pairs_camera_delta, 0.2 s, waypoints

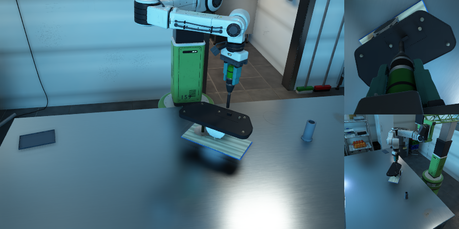R 229 -138 1207, 0 84 55, 60 44 -67, 36. Base. Camera 844, 0 -84 -55

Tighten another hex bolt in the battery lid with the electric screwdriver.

position x=+30 y=+5 z=-17 rotation rx=-0.1 ry=+0.0 rz=-0.1 grip=-36 | base forward=+0 left=+0 turn_left=+0.0
